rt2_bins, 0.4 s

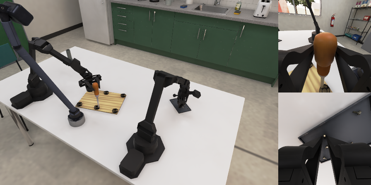R 466 -520 777, -2 0 -100, 92 38 -1, 9. L 160 -54 943, -39 -91 -13, -92 39 1, 37. Camera -491 -757 1633, 68 40 -62, 52 -86 0

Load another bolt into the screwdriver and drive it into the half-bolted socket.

0 129 128 127 128 128 128 218 127 129 128 126 128 128 130
